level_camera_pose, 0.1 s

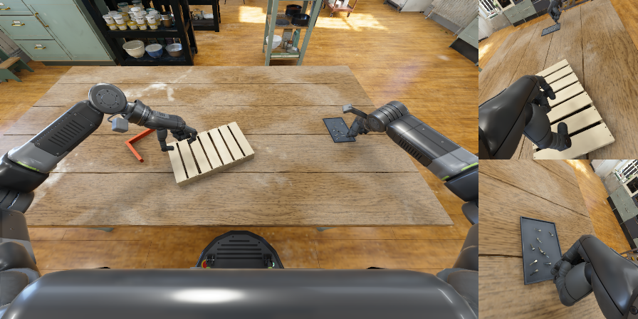R 472 528 452, -1 100 -1, 50 1 86, 0, tips 21 44 81, 17 46 124, 6 43 74, -10 40 66, -22 39 59. L -191 432 319, 12 97 -20, -90 2 -43, 29, tips 17 -16 107, 16 -78 108, 6 -44 74, -10 -40 66, -21 -39 60. Base. Head 0 53. Camera 1321, 0 85 53, 100 0 0
R618632363499600499550501586000t500500500i500500500m500500500r500500500l500500500 L452608330512597480410502457029t500500500i500500500m500500500r500500500l500500500 B500500500 E500500

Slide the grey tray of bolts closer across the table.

R618635363499600500550501587000t500501501i499502500l501500500 Lr500500499
